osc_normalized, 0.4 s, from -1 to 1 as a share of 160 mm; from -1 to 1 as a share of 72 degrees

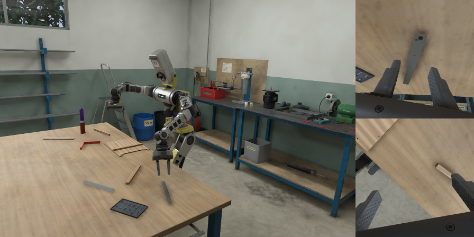R 399 -260 181, 0 0 -100, 88 -47 0, 110. L 506 654 73, 20 46 -87, -92 40 0, 44. Base. Camera 1198 1711 708, -57 -78 -25, -81 59 3

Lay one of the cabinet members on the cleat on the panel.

[0.000, 0.000, 0.000, 0.000, 0.000, 0.000, -1.00, -0.001, 0.001, -0.081, 0.000, 0.000, 0.000, 0.29, 0.000, 0.000, 0.000]
